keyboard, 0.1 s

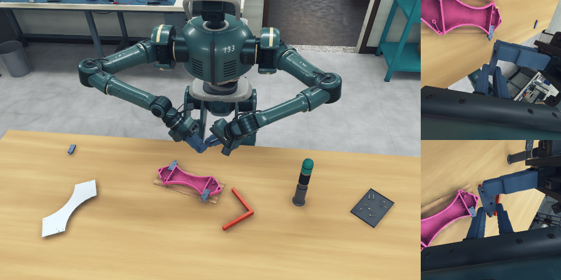R -69 925 860, 64 70 -31, 63 -71 -32, 21. L -37 925 889, -63 71 33, -63 -71 32, 10. Base. Camera 1123, -3 72 70, 100 4 0

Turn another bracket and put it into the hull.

R> x7 L> z15
